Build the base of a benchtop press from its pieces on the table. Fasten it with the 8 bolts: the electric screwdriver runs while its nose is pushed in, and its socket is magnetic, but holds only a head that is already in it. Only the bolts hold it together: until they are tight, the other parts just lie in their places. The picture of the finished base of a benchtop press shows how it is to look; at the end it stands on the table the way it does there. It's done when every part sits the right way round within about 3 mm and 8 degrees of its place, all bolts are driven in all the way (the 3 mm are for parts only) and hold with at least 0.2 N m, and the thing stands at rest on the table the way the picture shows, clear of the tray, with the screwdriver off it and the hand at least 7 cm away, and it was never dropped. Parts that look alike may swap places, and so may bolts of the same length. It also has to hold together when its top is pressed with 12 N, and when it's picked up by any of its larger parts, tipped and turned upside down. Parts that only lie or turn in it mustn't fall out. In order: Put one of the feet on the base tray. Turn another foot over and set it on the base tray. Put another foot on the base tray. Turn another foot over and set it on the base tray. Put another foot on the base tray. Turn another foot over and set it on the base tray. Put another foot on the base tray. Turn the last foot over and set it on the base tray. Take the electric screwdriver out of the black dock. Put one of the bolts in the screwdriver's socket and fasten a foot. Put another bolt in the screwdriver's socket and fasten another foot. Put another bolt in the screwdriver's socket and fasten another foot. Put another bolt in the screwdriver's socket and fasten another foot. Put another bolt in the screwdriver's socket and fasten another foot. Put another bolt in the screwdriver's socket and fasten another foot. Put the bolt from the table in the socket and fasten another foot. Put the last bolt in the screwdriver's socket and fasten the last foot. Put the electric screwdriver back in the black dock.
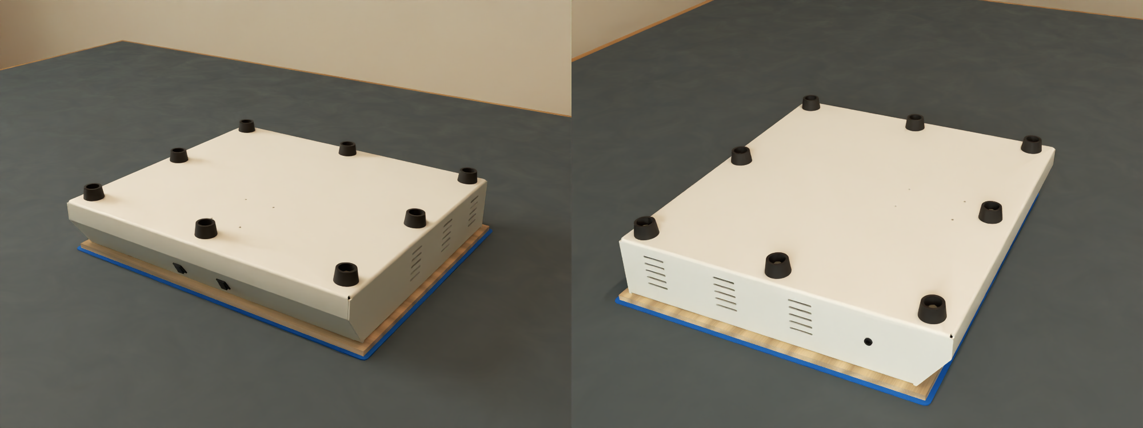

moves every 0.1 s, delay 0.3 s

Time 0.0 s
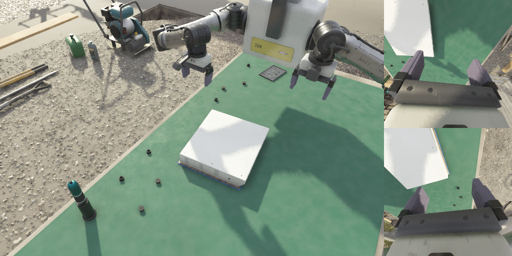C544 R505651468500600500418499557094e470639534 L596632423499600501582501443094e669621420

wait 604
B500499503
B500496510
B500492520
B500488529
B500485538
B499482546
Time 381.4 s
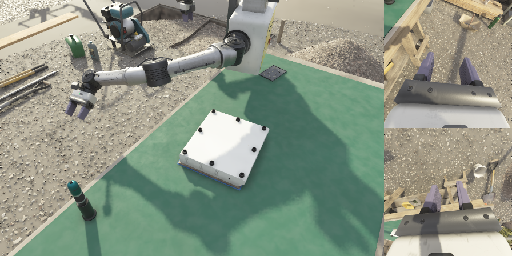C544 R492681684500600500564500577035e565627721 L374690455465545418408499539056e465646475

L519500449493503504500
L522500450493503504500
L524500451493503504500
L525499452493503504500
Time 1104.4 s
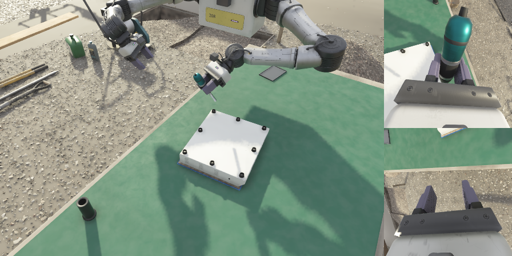C544 R451646495556583497455527415056e413622576 L506655459427552456448500585031e618619459

B497513419
B497511421
B497511422
B496510424
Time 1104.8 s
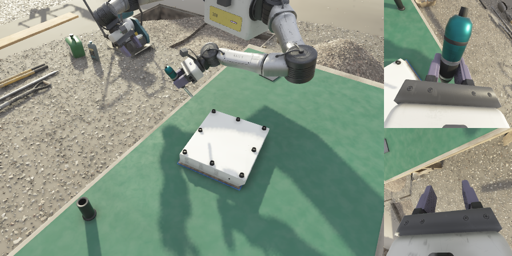C544 R435646520553583483435527429056e419622608 L479655472418552476471500596031e587619443

B496509426
B496508429
B496507430
B496506433
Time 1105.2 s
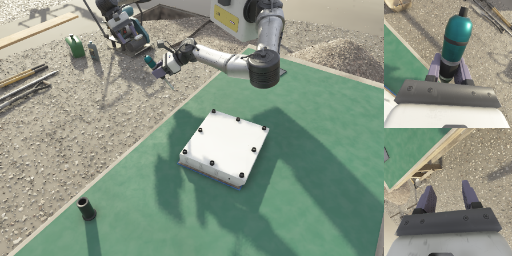C544 R427646549547583471420527447056e433622637 L458655491415552496495500600031e556619437

B496505436
B496505439
B496504441
B496503444
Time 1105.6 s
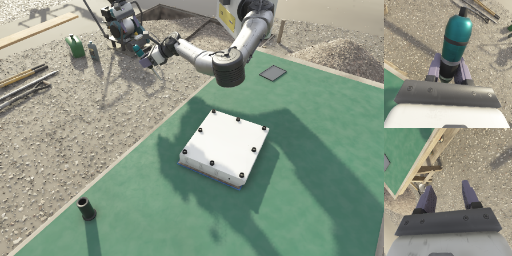C544 R425646576540583461410527466056e450622662 L443655513416552514516500599031e528619439

B497503448
L500499500 B498502451
B498502454
B498502458
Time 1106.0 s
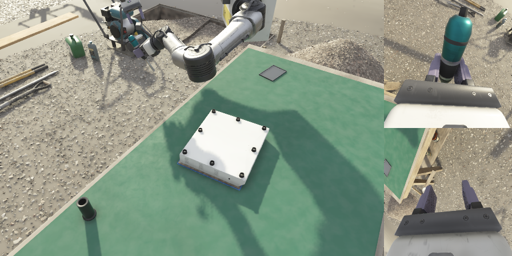C544 R429646600532583455405527482056e468622680 L435655535420552529534500594031e505619447

B498501461
B498500465
B499500469
B500501473
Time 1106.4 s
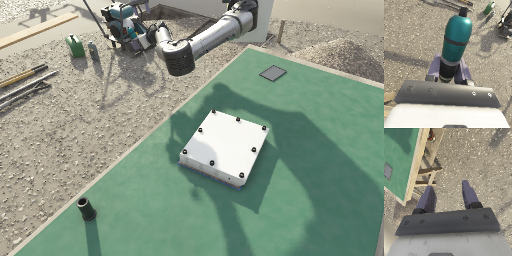C544 R434646619526583451404527496056e484622692 L431655553425552540547500588031e487619456

B499501476
B499500480
B500500484
B500500488
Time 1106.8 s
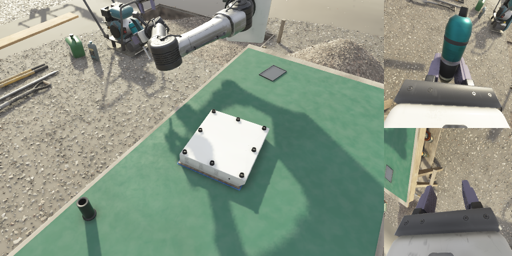C544 R439646631521583448404527505056e496622699 L429655566429552547555500583031e476619464

B500500492
hold
hold
hold
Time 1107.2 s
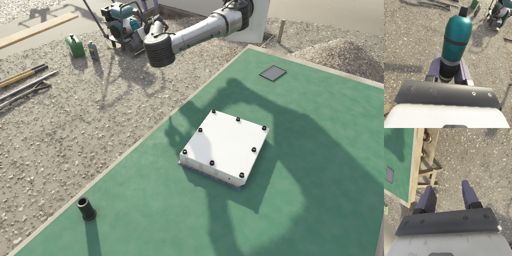C544 R442646638518583447404527510056e503622703 L429655573432552551560500580031e471619469

hold
hold
hold
hold
hold
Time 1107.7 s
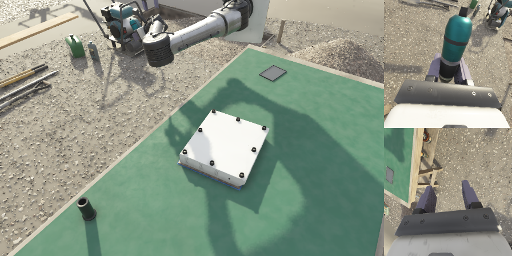C544 R442646638518583447404527511056e503622703 L429655574432552551560500580031e470619470

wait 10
L499499499
L494500492500498500500
L488501484500495501500
L481501474501492502500
L476501466501490502500
L472501459501488502500
L470501455501487503500
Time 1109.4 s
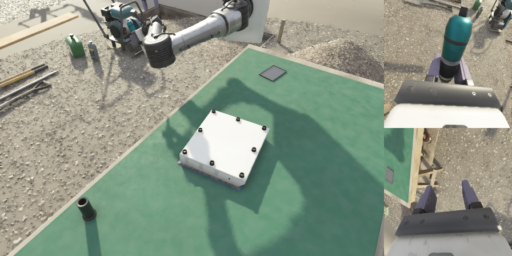C544 R442646638518583447404527511056e503622703 L426656569429552548556500583031e471619468

L471502453501487503500
L472502451501487502500
L474502451501487502500
L476501450501487503500
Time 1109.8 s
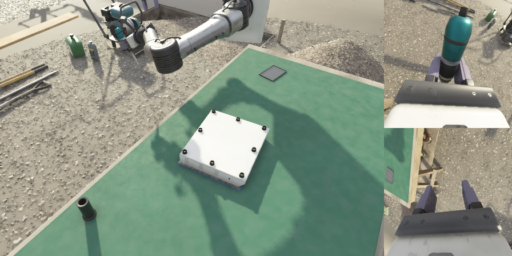C544 R442646638518583447404527511056e503622703 L413656551420548535540500592031e478619460

L478501449501487503500
L480502448501487503500
L483502448500488503500
L485502447500488503500e514495489
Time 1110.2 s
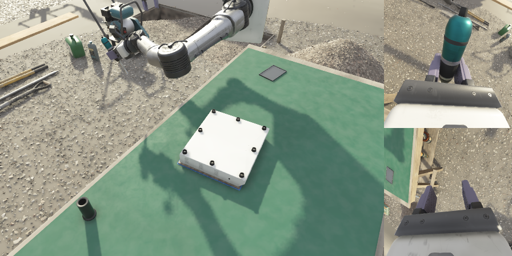C544 R442646638518583447404527511056e503622703 L403657528413545519521500598031e485620453

L488502446500488502500
L490501445500488502500
L493502445500488502500
L495502444500488503500
